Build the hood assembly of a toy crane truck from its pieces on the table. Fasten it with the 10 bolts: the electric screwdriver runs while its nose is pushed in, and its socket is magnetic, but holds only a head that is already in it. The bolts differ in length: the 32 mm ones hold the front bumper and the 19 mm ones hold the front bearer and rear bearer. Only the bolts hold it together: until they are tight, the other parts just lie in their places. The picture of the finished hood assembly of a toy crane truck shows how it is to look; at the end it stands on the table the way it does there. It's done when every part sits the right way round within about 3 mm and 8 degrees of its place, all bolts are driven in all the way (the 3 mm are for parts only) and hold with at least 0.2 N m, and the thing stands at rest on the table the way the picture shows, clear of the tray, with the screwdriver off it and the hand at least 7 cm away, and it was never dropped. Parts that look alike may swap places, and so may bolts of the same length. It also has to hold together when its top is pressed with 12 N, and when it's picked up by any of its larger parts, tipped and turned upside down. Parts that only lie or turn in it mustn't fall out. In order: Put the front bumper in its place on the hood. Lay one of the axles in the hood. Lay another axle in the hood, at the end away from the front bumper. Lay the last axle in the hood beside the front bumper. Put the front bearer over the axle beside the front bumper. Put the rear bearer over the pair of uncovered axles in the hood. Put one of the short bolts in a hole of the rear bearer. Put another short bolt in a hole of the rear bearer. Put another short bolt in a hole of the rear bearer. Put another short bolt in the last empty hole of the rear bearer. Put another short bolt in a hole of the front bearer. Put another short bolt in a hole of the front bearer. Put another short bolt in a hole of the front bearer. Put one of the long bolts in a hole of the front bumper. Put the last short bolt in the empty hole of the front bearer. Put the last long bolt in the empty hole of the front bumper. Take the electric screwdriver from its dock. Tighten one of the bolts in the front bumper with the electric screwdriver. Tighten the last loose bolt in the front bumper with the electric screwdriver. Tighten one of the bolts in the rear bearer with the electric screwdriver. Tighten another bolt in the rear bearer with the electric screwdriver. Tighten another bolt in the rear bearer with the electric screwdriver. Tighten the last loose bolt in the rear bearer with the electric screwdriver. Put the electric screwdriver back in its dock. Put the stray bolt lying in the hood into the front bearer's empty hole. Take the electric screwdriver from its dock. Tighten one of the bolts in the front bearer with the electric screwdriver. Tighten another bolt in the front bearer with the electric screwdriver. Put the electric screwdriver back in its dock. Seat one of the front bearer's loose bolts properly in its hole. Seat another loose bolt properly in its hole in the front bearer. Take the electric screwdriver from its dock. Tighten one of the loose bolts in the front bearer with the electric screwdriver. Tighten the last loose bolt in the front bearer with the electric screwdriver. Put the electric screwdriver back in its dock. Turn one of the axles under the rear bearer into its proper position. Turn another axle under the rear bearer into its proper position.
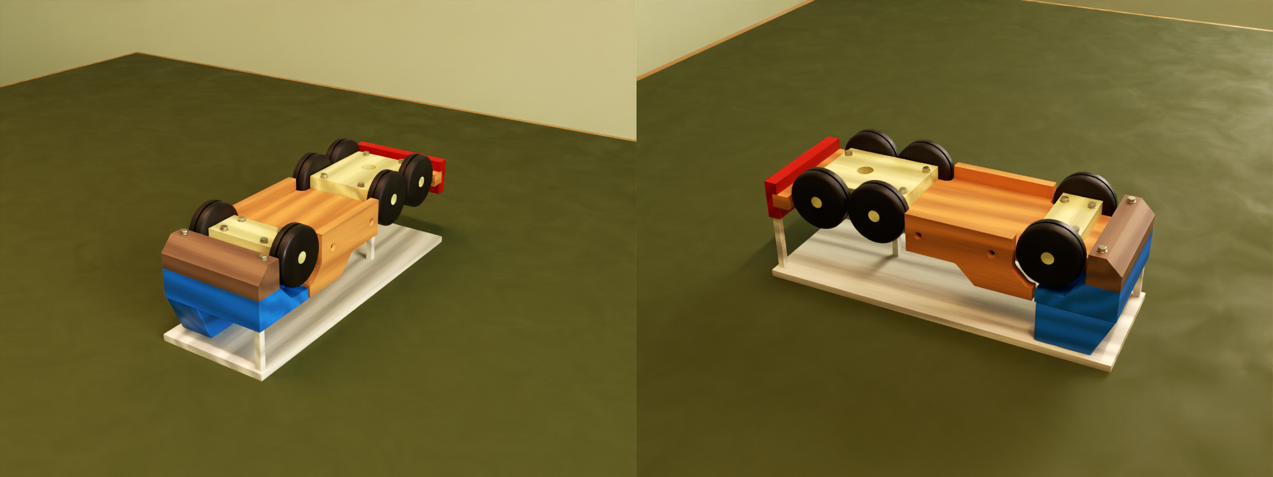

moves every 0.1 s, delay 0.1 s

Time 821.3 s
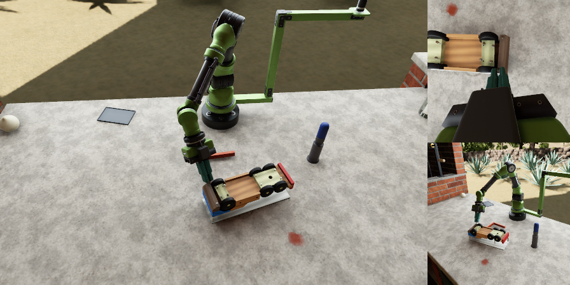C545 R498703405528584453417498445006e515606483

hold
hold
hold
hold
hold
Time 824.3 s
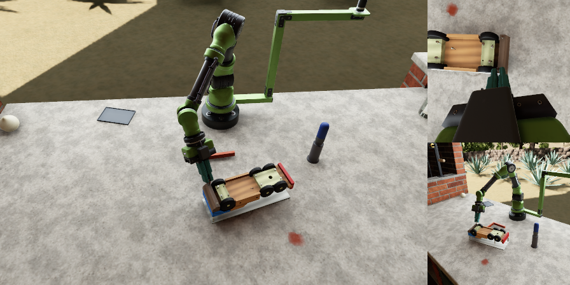C545 R498703405529584454417498445006e515606483

hold
hold
hold
hold
hold
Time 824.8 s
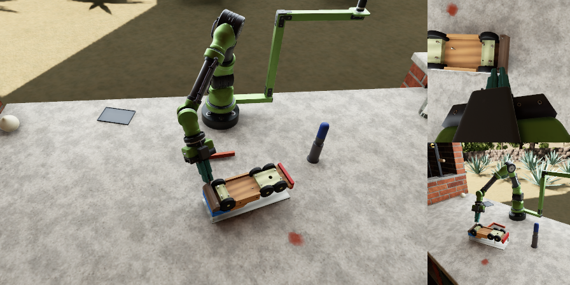C545 R498703405529584454417498445006e515606483

hold
hold
hold
hold
hold
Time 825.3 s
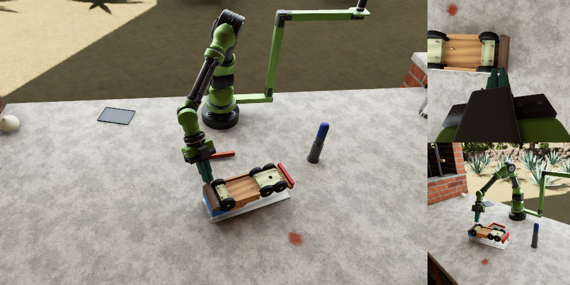C545 R498703405529584454417498445006e515606483

hold
hold
hold
hold
hold
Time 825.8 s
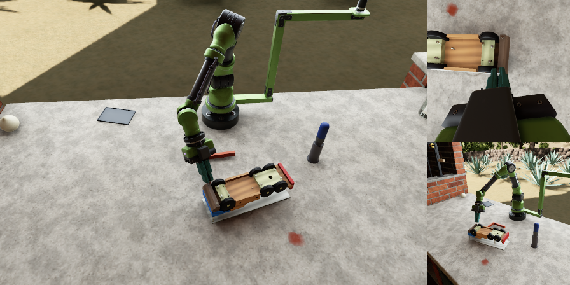C545 R498703405529584454417498445006e515606483

hold
hold
hold
hold
hold
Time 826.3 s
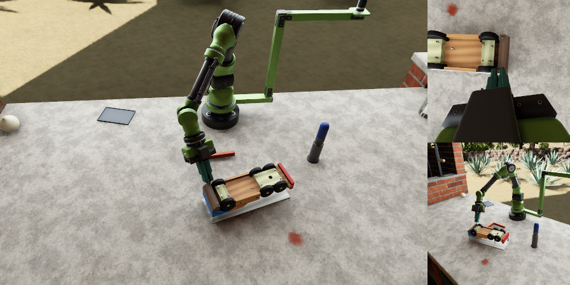C545 R498703405529584454417498445006e515606483

hold
hold
hold
hold
hold
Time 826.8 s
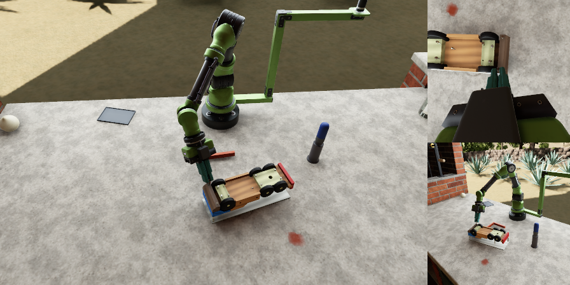C545 R498703405529584454417498445006e515606483

hold
hold
hold
hold
hold
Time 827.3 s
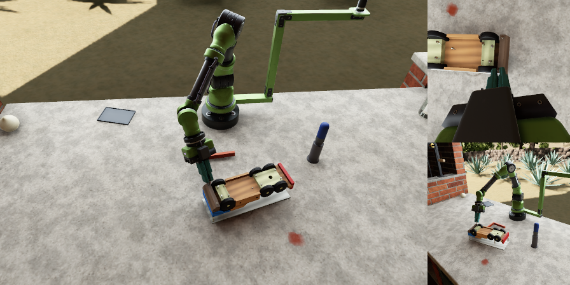C545 R498703405529584454417498445006e515606483

hold
hold
hold
hold
hold
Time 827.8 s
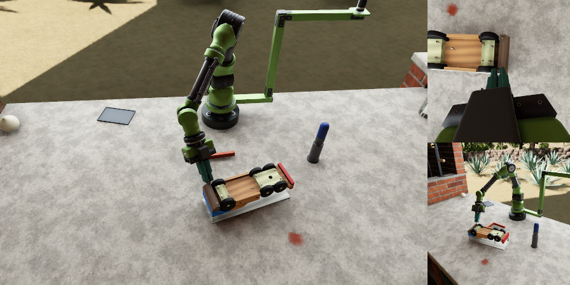C545 R498703405529584454417498445006e515606483

hold
hold
hold
hold
hold
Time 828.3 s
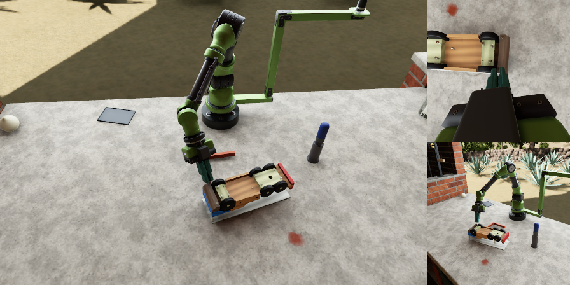C545 R498703405529584454417498445006e515606483

hold
hold
hold
hold
hold
